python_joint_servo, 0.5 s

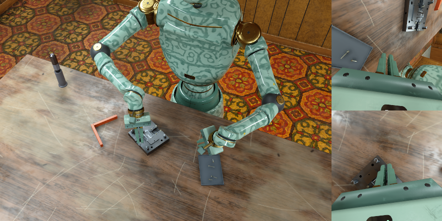R joints 86 28 -90 93 78 -71 57, 601 -60 58, 40 26 -88, 54 -84 0, 6. L joints 64 40 -49 83 132 -113 31, 524 197 79, -21 -53 -82, -58 -61 54, 7. Torso joints 242. Base. Camera 1304 406 1279, -57 -27 -77, -41 91 -2
right.servo_j([1.509, 0.486, -1.569, 1.615, 1.368, -1.235, 1.002])
right.gripper.move(0.006)
left.servo_j([1.119, 0.706, -0.857, 1.450, 2.299, -1.981, 0.542])
left.gripper.move(0.007)
torso.move(0.242)
base.move(0.000, 0.000, 0.000)

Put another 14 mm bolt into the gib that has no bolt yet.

right.servo_j([1.502, 0.485, -1.571, 1.612, 1.360, -1.229, 0.998])
right.gripper.move(0.000)
left.servo_j([1.117, 0.660, -0.794, 1.448, 2.227, -2.244, -0.204])
left.gripper.move(0.009)
